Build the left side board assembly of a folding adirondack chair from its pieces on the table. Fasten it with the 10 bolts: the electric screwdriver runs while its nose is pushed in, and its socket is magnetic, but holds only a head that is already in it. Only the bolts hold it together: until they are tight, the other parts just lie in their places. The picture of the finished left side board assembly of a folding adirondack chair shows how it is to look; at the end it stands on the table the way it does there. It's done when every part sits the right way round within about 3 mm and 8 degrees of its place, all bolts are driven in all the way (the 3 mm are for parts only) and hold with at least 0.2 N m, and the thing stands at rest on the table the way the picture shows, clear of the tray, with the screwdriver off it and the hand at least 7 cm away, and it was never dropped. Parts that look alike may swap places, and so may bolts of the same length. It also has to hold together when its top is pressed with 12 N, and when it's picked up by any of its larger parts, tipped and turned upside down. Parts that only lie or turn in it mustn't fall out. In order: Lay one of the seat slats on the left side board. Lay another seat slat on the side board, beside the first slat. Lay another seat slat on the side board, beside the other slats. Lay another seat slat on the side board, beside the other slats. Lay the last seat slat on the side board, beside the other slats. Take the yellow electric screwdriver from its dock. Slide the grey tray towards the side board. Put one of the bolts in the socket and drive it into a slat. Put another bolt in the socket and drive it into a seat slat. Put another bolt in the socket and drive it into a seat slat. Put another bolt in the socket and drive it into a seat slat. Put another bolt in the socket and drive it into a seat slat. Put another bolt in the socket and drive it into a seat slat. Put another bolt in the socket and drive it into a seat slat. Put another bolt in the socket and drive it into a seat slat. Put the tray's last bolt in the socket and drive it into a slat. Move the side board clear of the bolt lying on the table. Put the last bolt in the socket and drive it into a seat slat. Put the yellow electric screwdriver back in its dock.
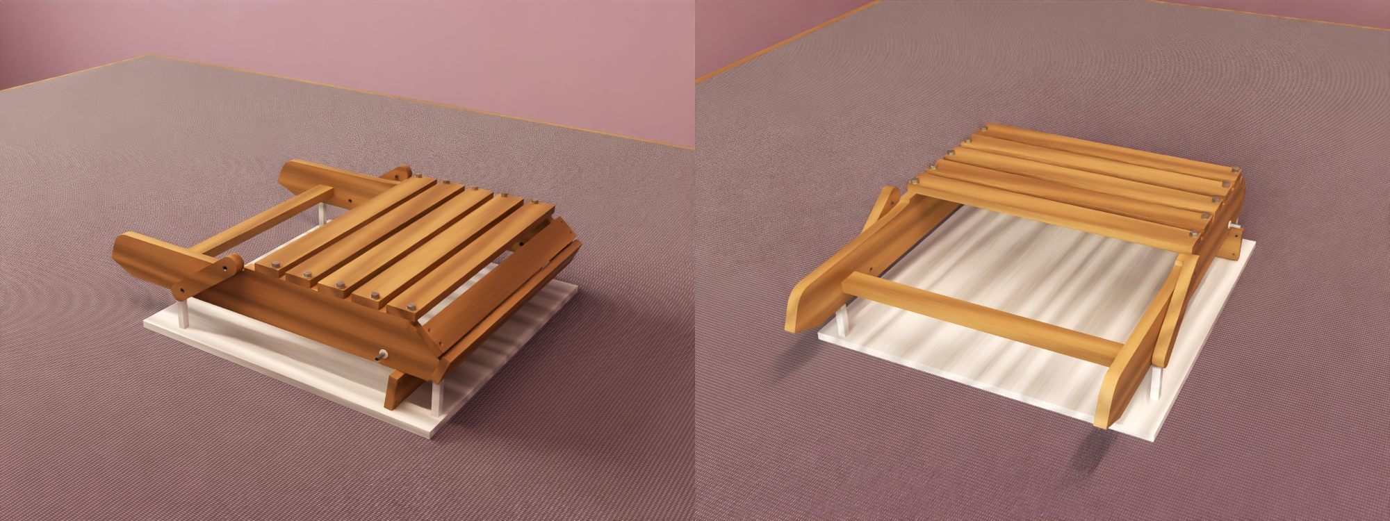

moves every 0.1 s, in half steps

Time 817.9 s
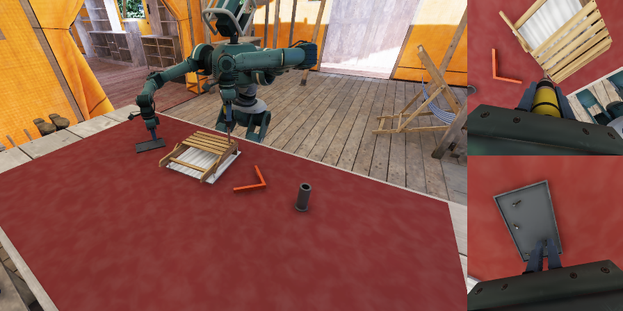C534 R394646498500600501459499591010e385588573 L497596455499600500482500598034e572540466

hold
hold
hold
hold
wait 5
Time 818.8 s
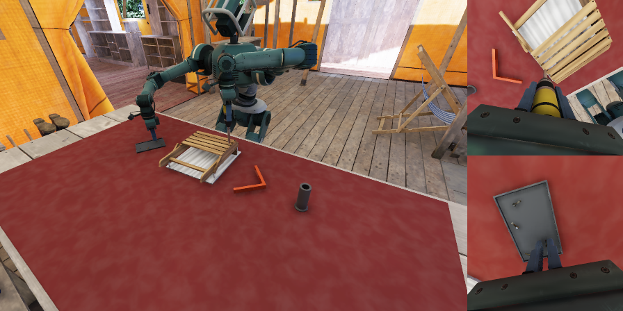C534 R394646498500600501459499591010e385588573 L497596455499600500482500598034e572540466

hold
hold
hold
hold
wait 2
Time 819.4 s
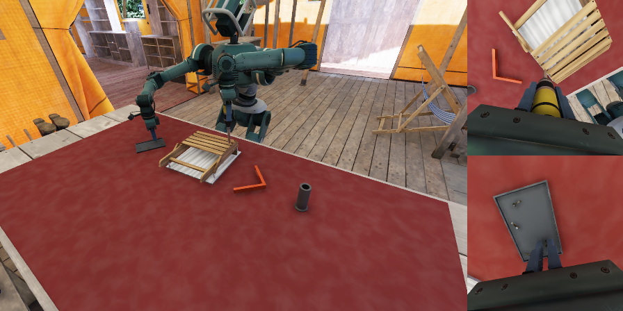C534 R394646498500600501459499591010e385588573 L497596455499600500482500598034e572540466

hold
hold
hold
hold
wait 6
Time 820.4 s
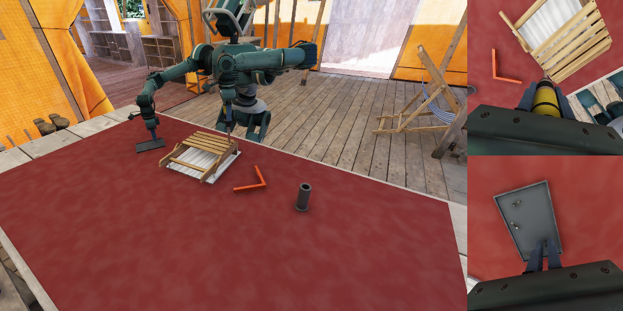C534 R394646498500600501459499591010e385588573 L497596455499600500482500598034e572540466

hold
hold
hold
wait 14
R500502500
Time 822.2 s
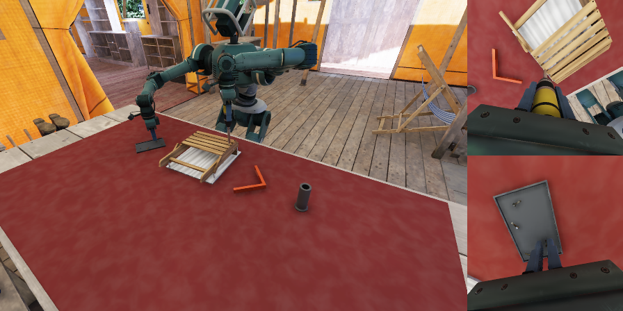C534 R394646498500600501459499591010e385588573 L497596455499600500482500598034e572540466

R500506500500498500500 L500500500
R498510499500496500500 L498504499
R498514499500496500500 L498506499
R497514500500496500500 L500504500
